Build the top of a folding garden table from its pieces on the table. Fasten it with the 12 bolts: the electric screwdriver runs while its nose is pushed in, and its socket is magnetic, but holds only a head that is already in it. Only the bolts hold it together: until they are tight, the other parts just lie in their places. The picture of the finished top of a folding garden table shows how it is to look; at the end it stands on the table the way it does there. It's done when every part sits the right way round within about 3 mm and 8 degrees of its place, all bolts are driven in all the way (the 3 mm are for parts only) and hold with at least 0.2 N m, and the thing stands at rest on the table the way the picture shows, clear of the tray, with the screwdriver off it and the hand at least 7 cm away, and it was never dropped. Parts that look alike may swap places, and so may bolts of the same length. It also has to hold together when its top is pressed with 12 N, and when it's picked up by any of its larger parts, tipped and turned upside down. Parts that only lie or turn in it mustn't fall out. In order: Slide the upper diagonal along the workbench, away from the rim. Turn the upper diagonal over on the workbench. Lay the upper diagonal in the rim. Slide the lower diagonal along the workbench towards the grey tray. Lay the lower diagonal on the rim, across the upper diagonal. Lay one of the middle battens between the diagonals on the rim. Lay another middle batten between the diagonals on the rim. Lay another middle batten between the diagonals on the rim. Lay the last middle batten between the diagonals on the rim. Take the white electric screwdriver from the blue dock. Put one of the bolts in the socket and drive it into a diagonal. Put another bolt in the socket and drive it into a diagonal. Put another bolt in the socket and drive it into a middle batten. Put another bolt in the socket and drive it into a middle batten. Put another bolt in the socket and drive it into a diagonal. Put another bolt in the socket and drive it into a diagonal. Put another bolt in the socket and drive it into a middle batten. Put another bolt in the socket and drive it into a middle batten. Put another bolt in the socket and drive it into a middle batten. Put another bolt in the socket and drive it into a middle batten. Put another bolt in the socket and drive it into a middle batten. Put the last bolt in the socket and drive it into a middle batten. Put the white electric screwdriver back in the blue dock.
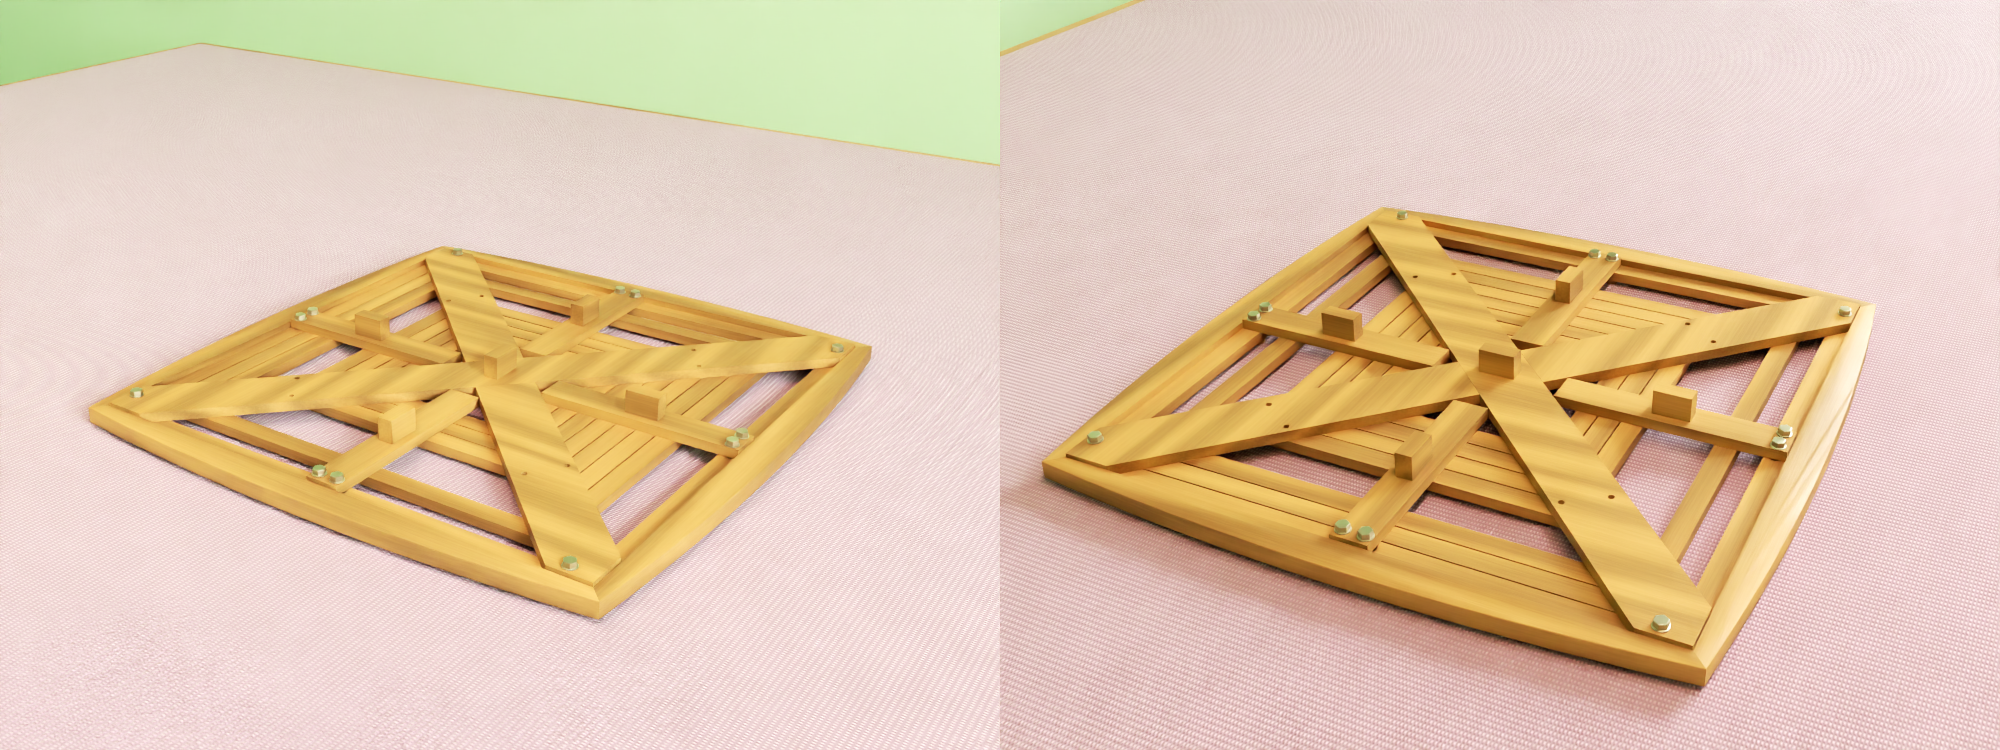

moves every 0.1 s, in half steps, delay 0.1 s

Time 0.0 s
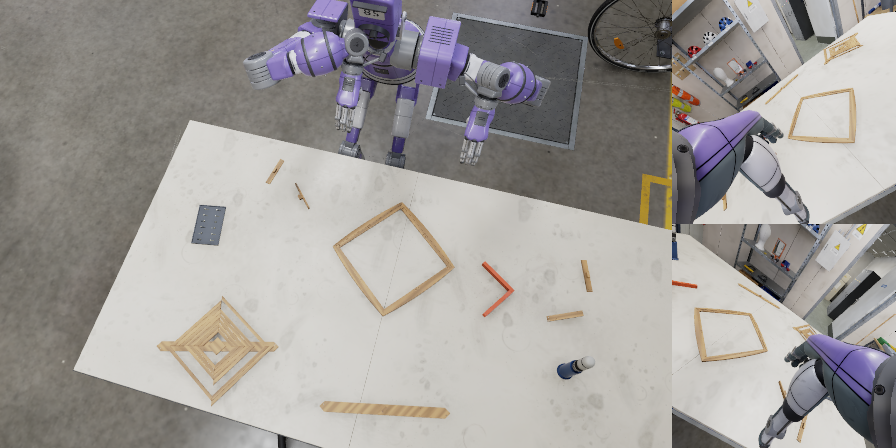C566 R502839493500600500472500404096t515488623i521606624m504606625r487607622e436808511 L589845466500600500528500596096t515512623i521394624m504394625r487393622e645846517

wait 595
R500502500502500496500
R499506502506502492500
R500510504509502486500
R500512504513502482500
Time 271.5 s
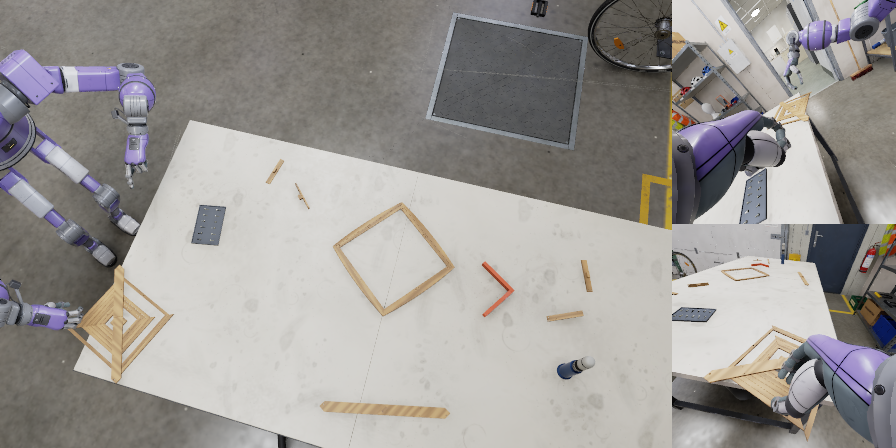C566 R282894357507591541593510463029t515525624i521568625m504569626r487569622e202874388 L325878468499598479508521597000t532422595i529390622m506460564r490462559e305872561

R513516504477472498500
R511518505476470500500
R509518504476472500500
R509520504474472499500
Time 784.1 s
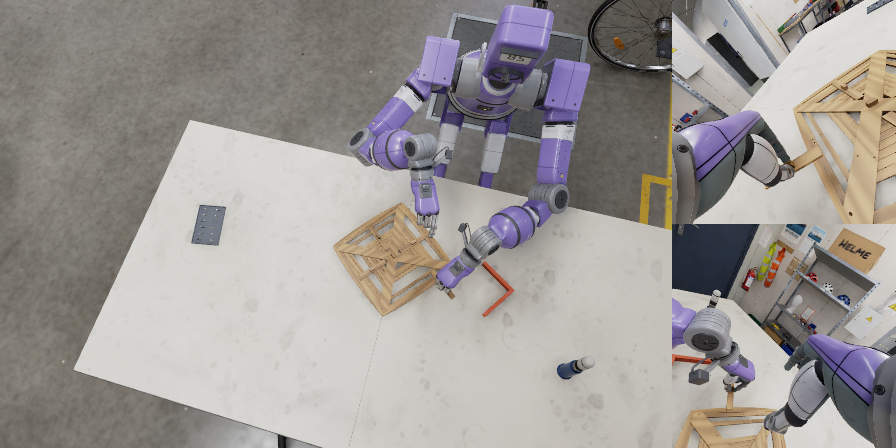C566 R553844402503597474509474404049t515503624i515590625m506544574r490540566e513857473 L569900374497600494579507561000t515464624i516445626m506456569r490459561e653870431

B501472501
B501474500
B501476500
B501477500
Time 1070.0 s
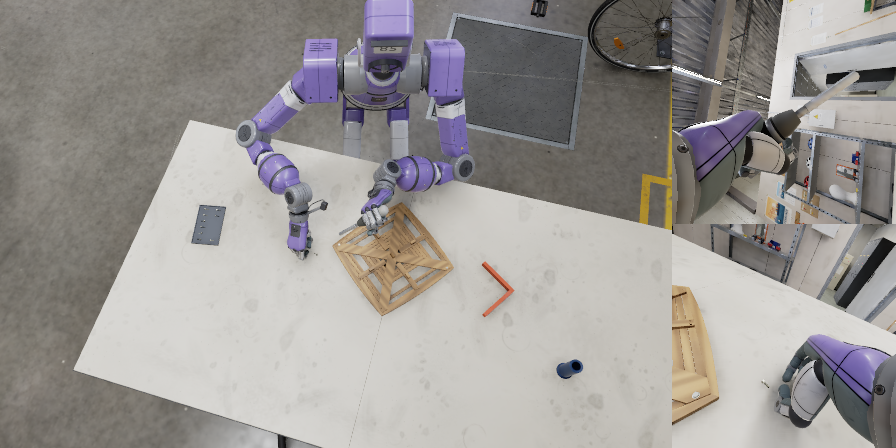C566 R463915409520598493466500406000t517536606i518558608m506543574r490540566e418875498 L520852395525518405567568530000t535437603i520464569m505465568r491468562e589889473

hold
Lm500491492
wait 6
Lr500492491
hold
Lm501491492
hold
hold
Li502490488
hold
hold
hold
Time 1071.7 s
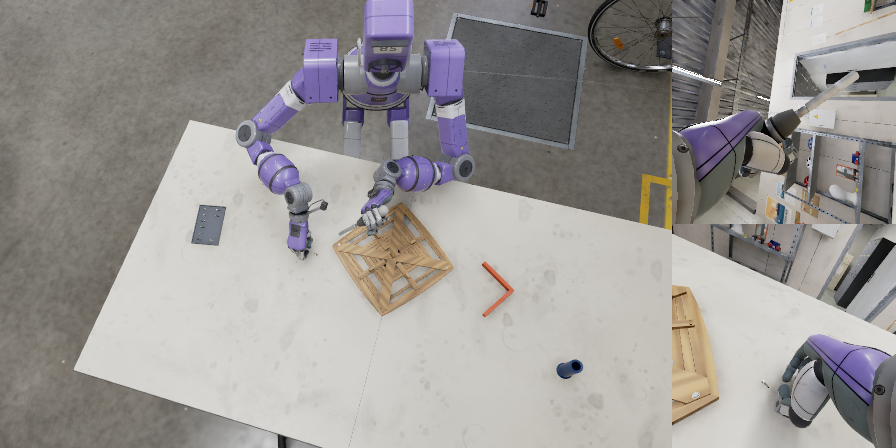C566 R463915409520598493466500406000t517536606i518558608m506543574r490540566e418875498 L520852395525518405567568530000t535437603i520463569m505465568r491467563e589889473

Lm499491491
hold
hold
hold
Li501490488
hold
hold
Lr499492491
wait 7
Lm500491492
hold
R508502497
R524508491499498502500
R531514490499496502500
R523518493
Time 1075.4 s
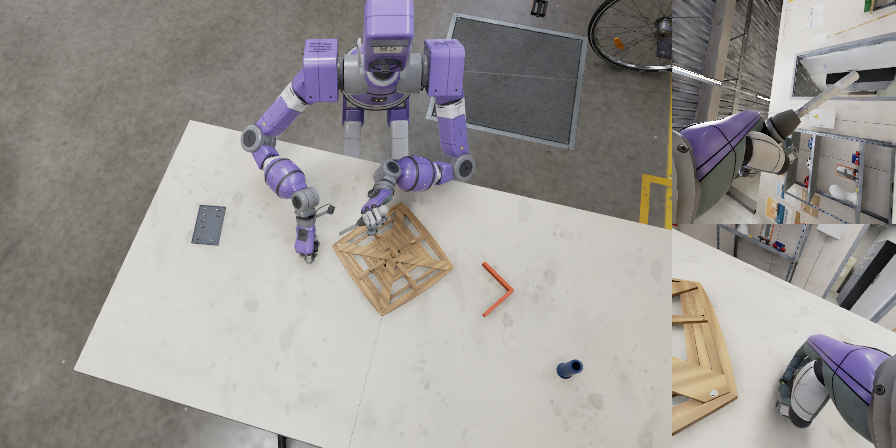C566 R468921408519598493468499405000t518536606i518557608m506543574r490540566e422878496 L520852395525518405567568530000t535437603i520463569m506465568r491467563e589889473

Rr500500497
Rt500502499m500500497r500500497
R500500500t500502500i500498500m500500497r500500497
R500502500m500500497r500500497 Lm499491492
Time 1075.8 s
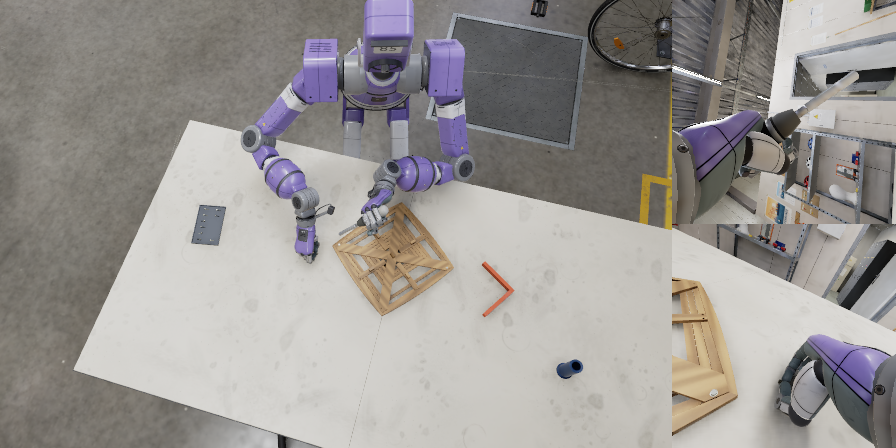C566 R468921408519598493468499405000t518539604i519553606m506543570r490540562e422878496 L520852395525518405567568530000t535437603i520463569m506465568r491467563e589889473

Rm500500497r500500497
Rt500501500i500499500m500500497r500501497
Rm500501498r500501499
Rt500502499i500498499r500501500
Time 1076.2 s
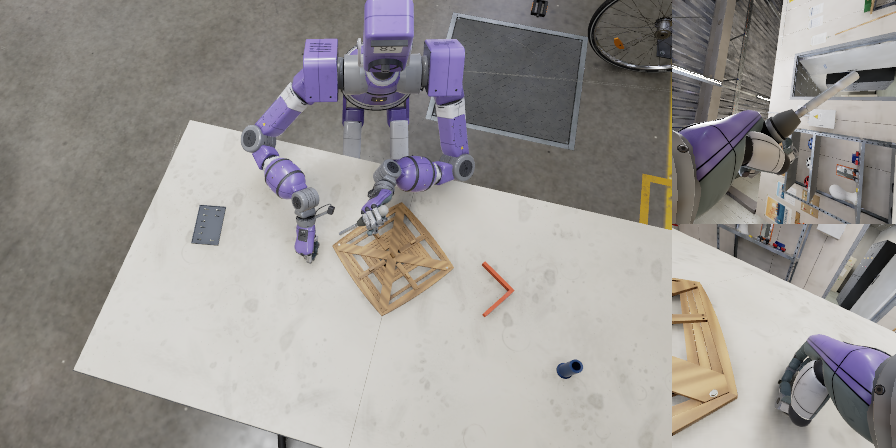C566 R468921407519598493468499405000t518539605i519553607m507543567r490541559e422878496 L520852395525518405567568530000t535437603i520463569m505464568r491467563e589889473

Rt500503499m500501499r500501499
Ri501497499m500501498
Rr500501498
Rm500500498r500501498
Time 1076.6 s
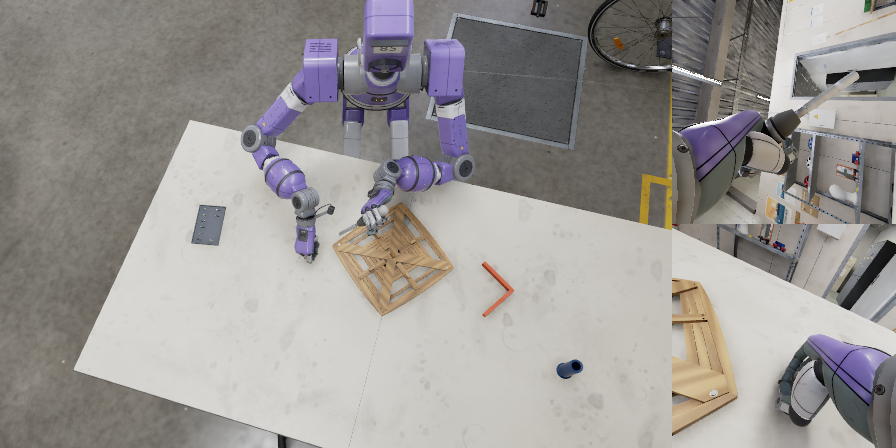C566 R468921407519598493468499405000t518540605i519553607m507545565r490542558e422878496 L520852395525518405567568530000t535437603i520463569m505464568r491467563e589889473

hold
Rm500500499
hold
Li501490488
Re548562525
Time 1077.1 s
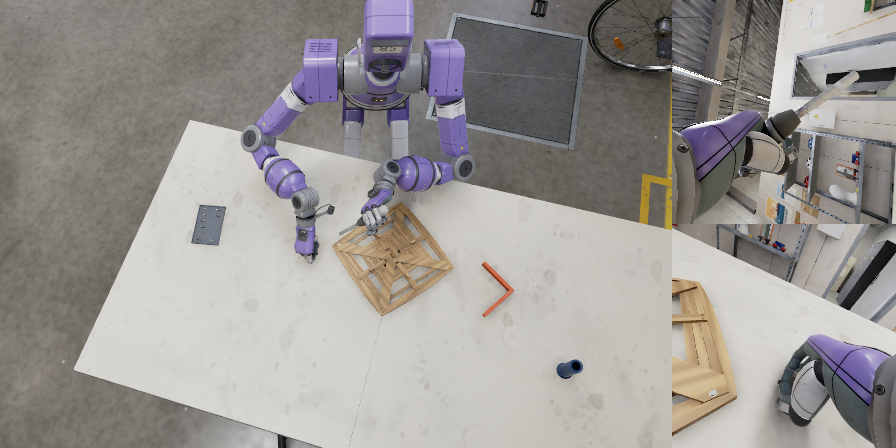C566 R468921407519598493468499405000t518539605i520553607m507545563r490543556e422878496 L520852395525518405567568530000t535437603i520463569m505464568r491467563e589889473

hold
Rt500504498i500497498
R500500500500500500500
R500488500499498497500
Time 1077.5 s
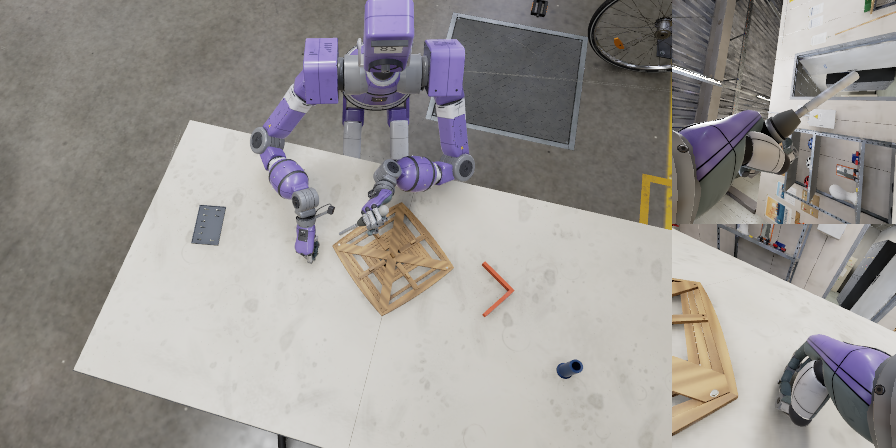C566 R468921407520598493468499405000t518540605i519553607m507545563r490543556e428886499 L520852395525518405567568530000t535437603i520463569m505464568r491467563e589889473

R500472500495496496500t501504499 Lm501491491
R504462497493490488500
R504464497490484480500
R502464496486480473500
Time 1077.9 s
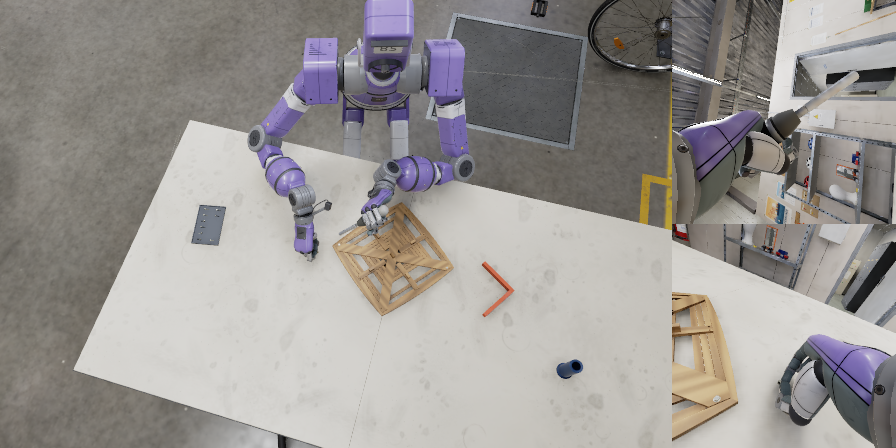C566 R469915407528596490475498403000t518540606i519553607m507545563r490543556e425884500 L520852395525518405567568530000t535437603i520463569m506465568r491467563e589889473

R502464496488480470500
R503464495490480469500
R503466493493480468500 Lm499491492
R503466493495480469500
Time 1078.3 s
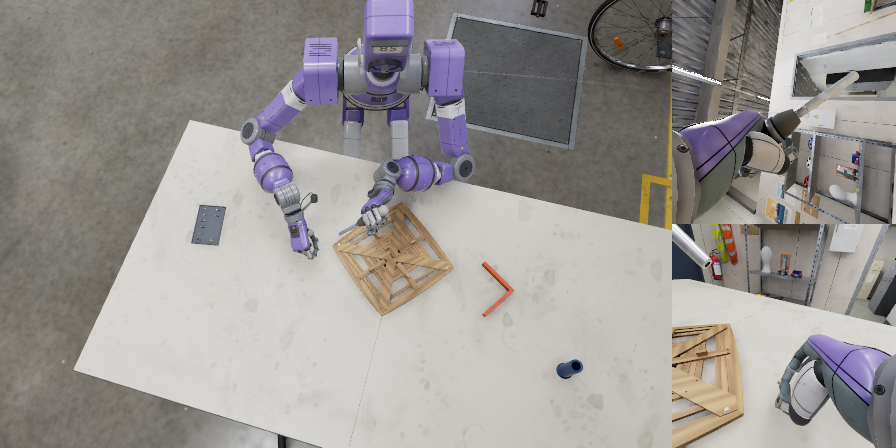C566 R471907406549586489488494401000t518540606i519553607m507545563r490543556e420880504 L520852395525518405567568530000t535437603i520463569m506465568r491467563e589889473

R504462491498478468500
R504462491502478468500
R505462489505480467500
R505464489507480468500
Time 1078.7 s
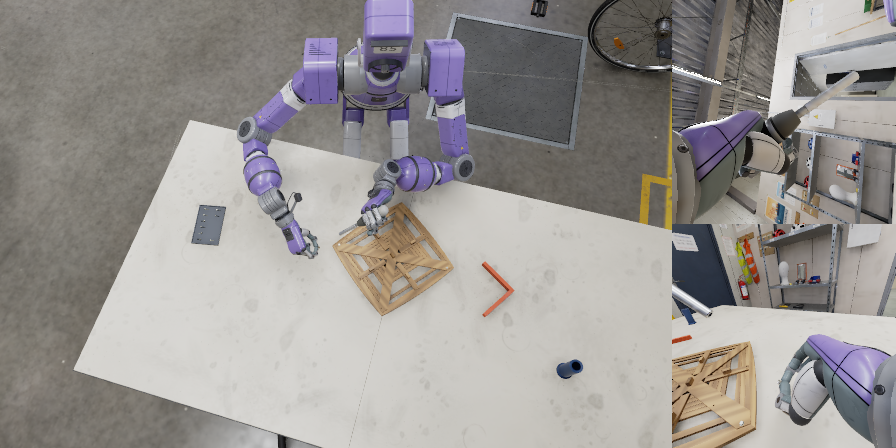C566 R472899404569573498502496400000t518540606i519553607m507545563r490543556e419877501 L520852395525518405567568530000t535437603i520463569m505464568r491467563e589889473

R505464489507480470500
R506470492508482475500
R504476495507486481500
R504486497505492489500
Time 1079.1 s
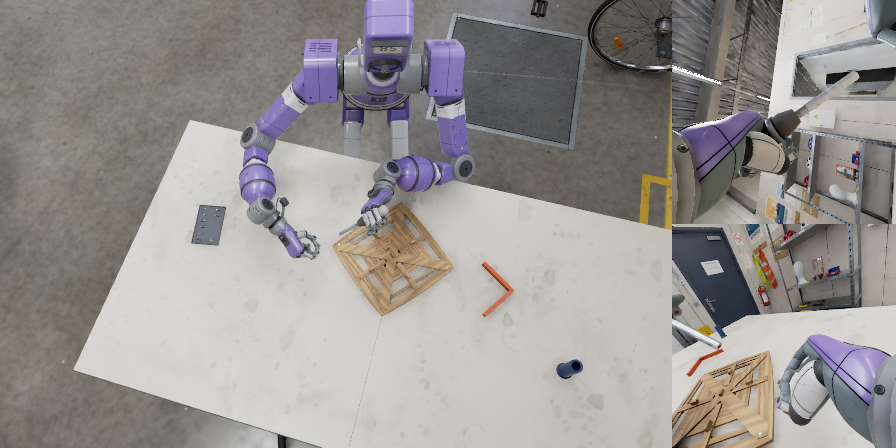C566 R474892403579560510513499401000t518540606i519553607m507545563r490543556e422878495 L520852395525518405567568530000t535437603i520463569m505464568r491467563e589889473

R501496498502498496500
hold
hold
Lm500491491
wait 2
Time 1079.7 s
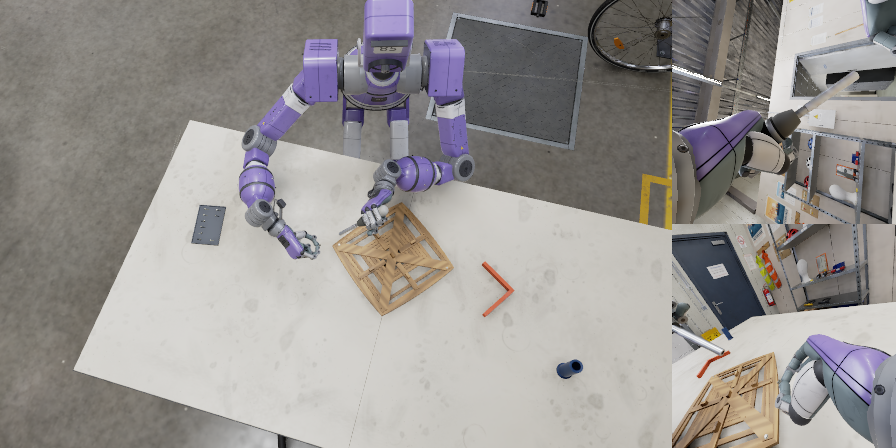C566 R474891403581557512515500401000t518540606i519553607m507545563r490543556e423878493 L520852395525518405567568530000t535437603i520463569m505464568r491467563e589889473

hold
hold
Lr499491491
hold
Lm501491492
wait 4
Lm500491491
hold
hold
Lm499491492
hold
hold
L496500500498504499500
L489502499493510497500
L481504498485516495500
L475508497478522494500
L470510497474526494500
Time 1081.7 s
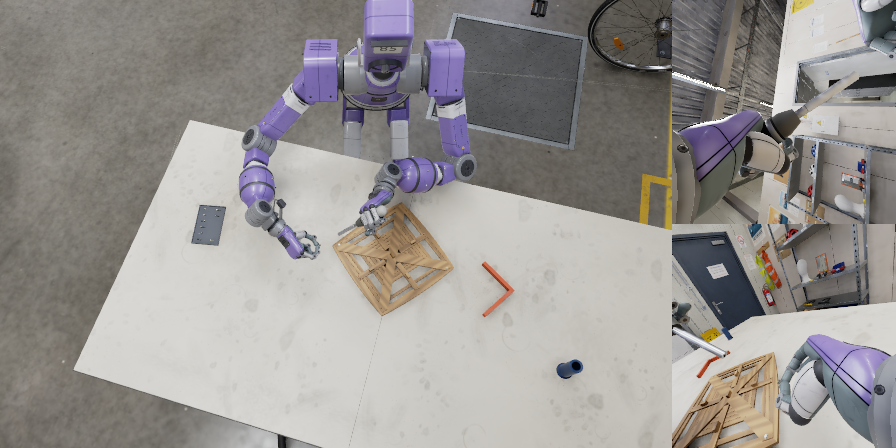C566 R474891403581557512515500401000t518540606i519553607m507545563r490543556e423878493 L517852395517509402571568519000t535437603i520463569m505464568r491467563e592889474

L469510496473526496500i502490488e514504509
L469510494472526498500
L469512494472528498500
L468516493477526498500m500491491r500491491
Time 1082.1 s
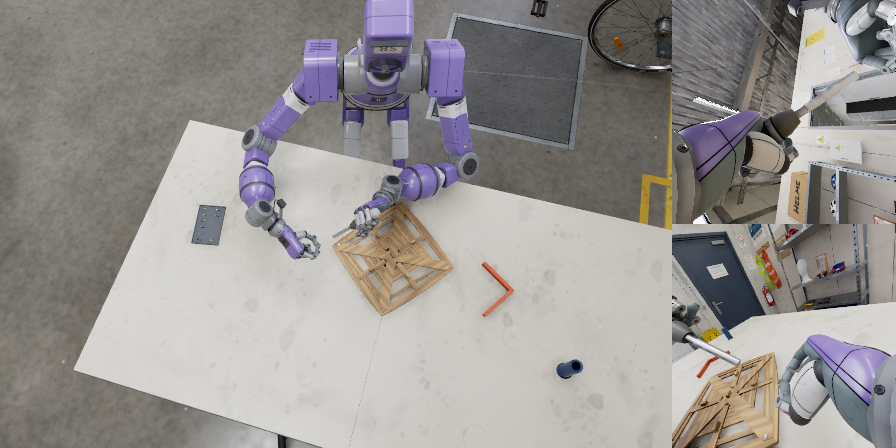C566 R474891403581557512515500401000t518540606i519553607m507545563r490543556e423878493 L511853394501491400574567495000t535437603i520463569m505464568r491467563e593890475

L468518493480520499500
L468522493487514500500
L469524494
L475520497
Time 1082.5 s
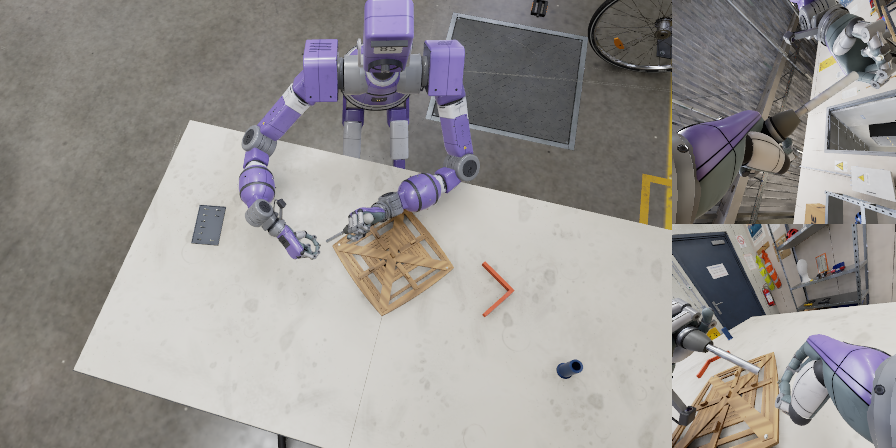C566 R474891403581557512515500401000t518540606i519553607m507545563r490543556e423878493 L502857393486476404572564473000t536437603i520463569m505465568r491467563e592887470

Lm501491492
Li501490488
R500498500
L500500500
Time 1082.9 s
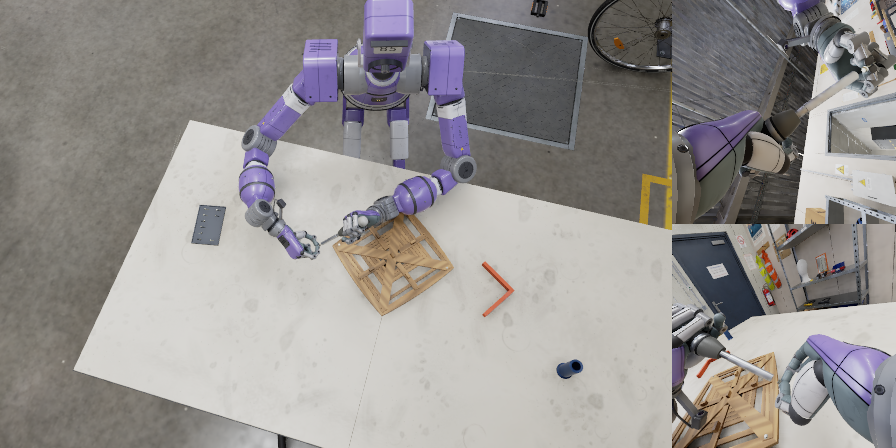C566 R474891403581557512515500401000t518540606i519553607m507545563r490543556e423878493 L500859392486476404572564473000t535437603i520463569m506464568r491467563e590887470

hold
Lr499491492
Lm499491491
hold
hold
hold
hold
Lr499492491
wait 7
Rt500504498 Lm501491492
hold
hold
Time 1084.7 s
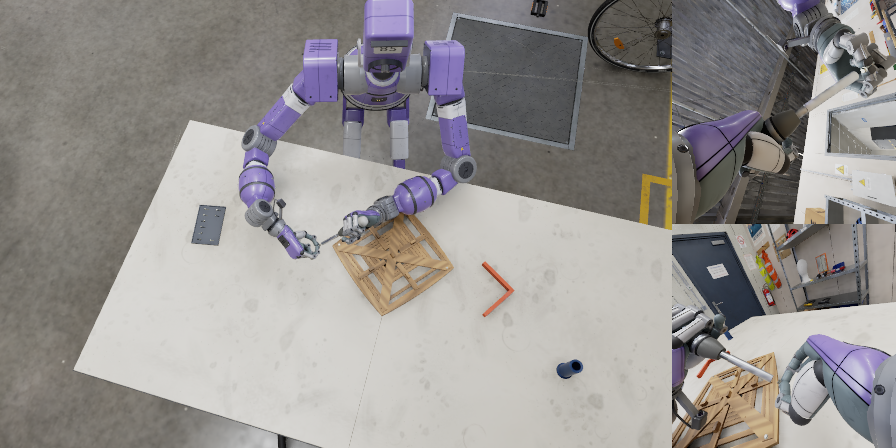C566 R474891403581557512515500401000t518540606i519553607m507545563r490543556e423878493 L500860392486476404572564473000t535437603i520463569m505465568r491467563e590887470

hold
hold
Lm500491492
hold
Li501490488
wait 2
R502498501t500503498 Lm499491492
R505494503i500497499
R507492503m500500501
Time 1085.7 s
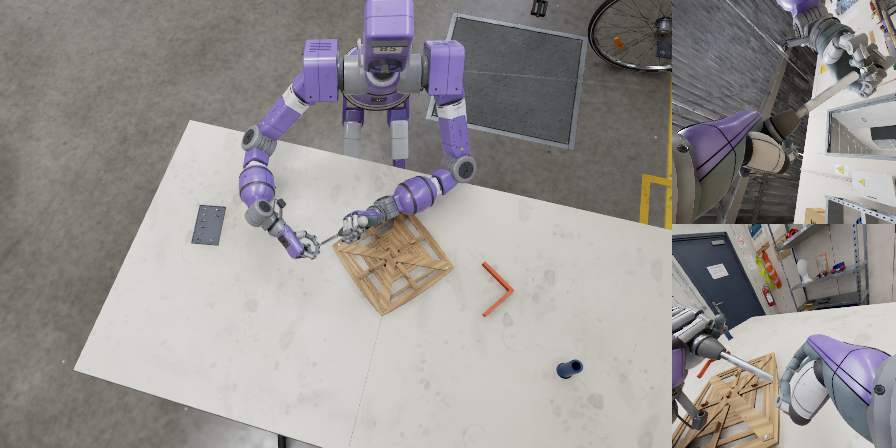C566 R474890403581557512515500401000t518540606i519553607m507545563r490543556e423878493 L500860392486476404572564473000t535437603i520463569m505464569r491467563e590887470

R507494503r500500501
R506496501
Rt500503498m500500501
R504498497
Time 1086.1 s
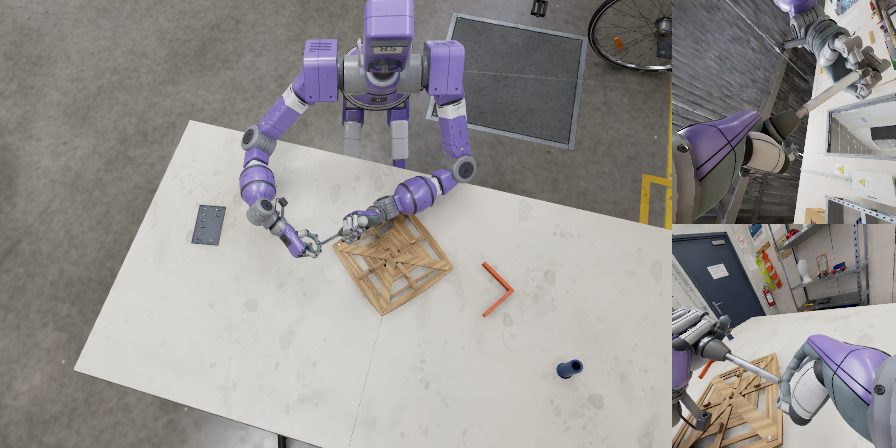C566 R476889403581557512515500401000t518540606i519553608m507545564r490543557e423878493 L500860392486476404572564473000t535437603i520463569m505464569r491467563e590887470

Rr500499501
R502500501 Lm500491491
R500502504
R500500504m500500501
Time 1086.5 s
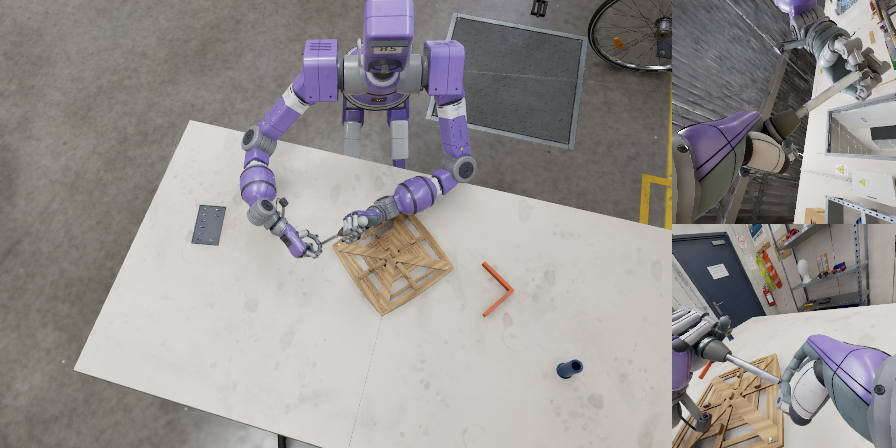C566 R476890403581557512515500401000t518540606i519553608m507545564r490542558e423878493 L500859392486476404572564473000t535437603i520463569m505465568r491467563e590887470

hold
R499498502 Lm501491492
hold
R498498499
R499498497 L500500500500500500500
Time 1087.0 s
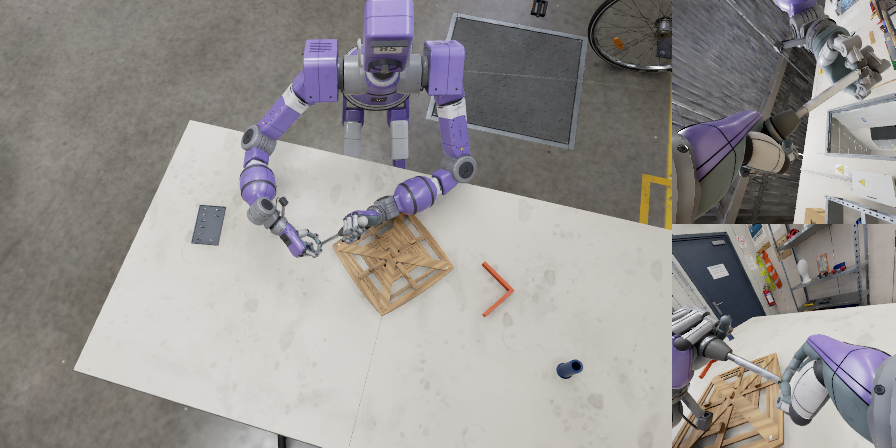C566 R476889404581557512515500401000t518540606i519553608m507545565r490542558e423878494 L500859392486476404572564473000t535437603i520463569m506464568r491467563e590887470

hold
R503498499
L500498500
R504498502
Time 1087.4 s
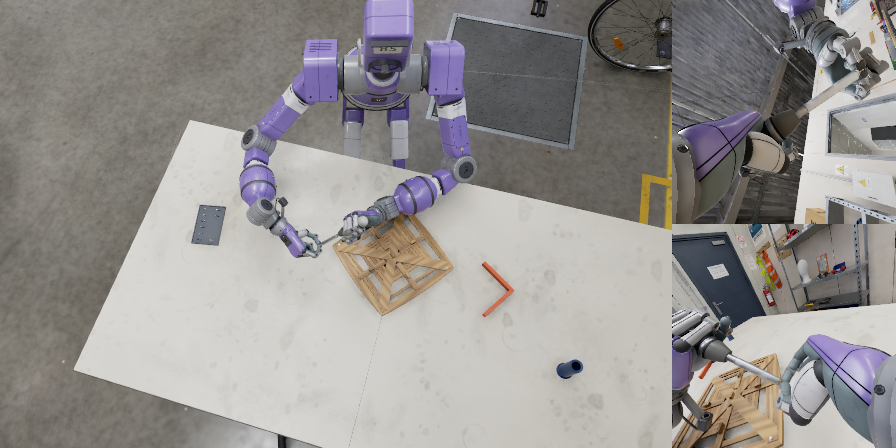C566 R476889403581557512515500401000t517540606i519553608m507545565r490542558e423878493 L500860392485476404572564473000t535437603i520463569m506464568r491467563e590887470

Lm500491491
R497502501
R494506499t501503499
R492508498
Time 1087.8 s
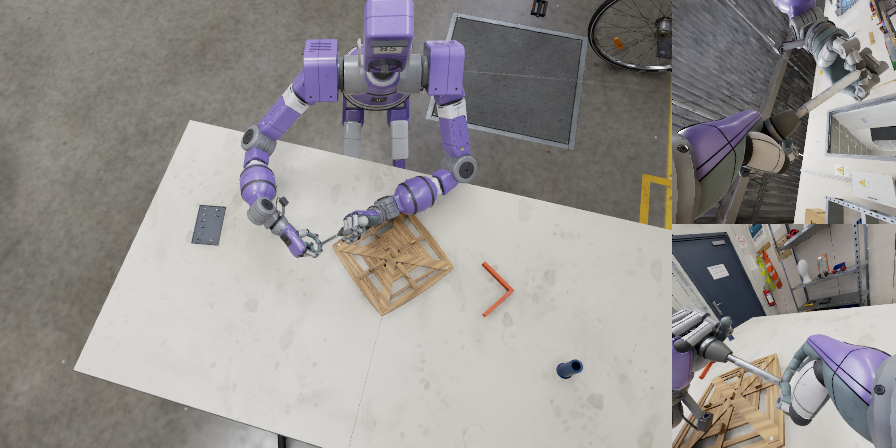C566 R476889403581557512515500401000t517540606i519553608m507545565r490542558e423878493 L500859392485476404572564473000t535437603i520463569m506465568r491467563e590887470

R492508498 Lm499491492
R492508498
R494508499
R496504500
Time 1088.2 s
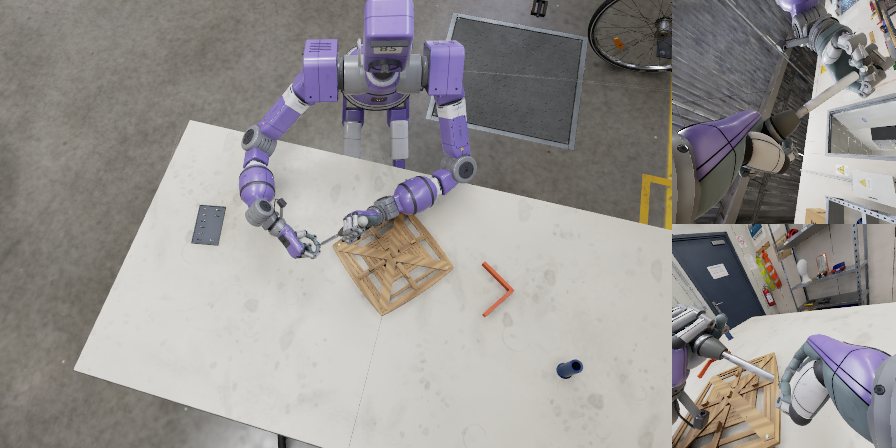C566 R474891403581557512515500401000t518540606i519553608m507545565r490542558e423878494 L500859392486476404572564473000t535437603i520463569m505464568r491467563e590887470

hold
R500500500
hold
Lm500491491
R500500500
hold
Lm501491492
hold
Lr500491491
hold
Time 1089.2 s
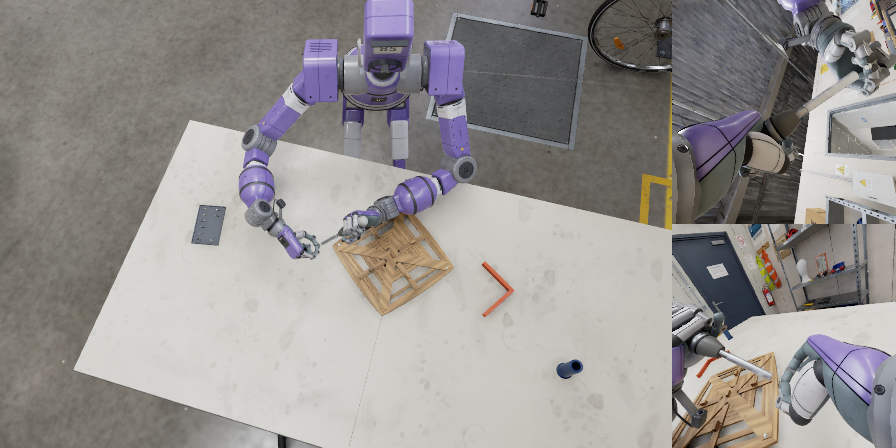C566 R474891403581557512515500401000t518540606i519553608m507545565r490542558e423878494 L500859392486476404572564473000t535437603i520463569m505465568r491467563e590887470

hold
hold
hold
hold
Lm499491491
hold
hold
hold
hold
Lr499492491
hold
Lm500491492
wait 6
R500498500
R504494500 Lm501491492
R506490501i501496498
R506490501t501503499
R504488500
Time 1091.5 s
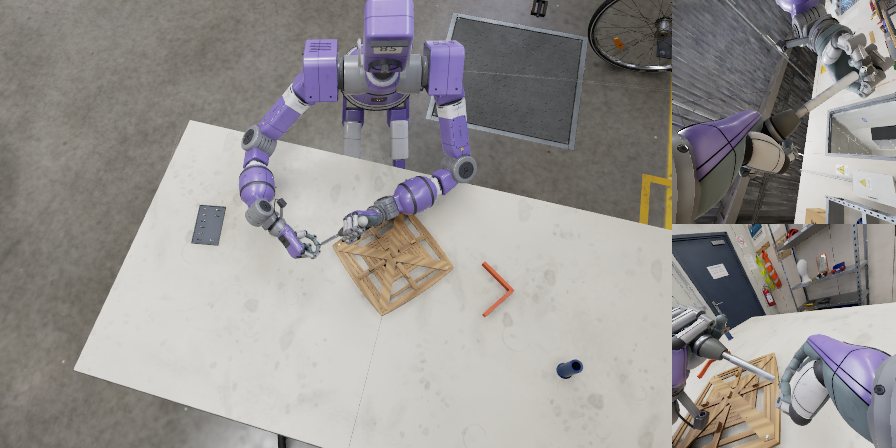C566 R475890403581557512515500401000t518540606i519553608m507545565r490542558e423878493 L500859392486476404572564473000t535437603i520463569m506464568r491467563e590887470

R504490500
R504494500t501503498
R504498497
Lm500491491
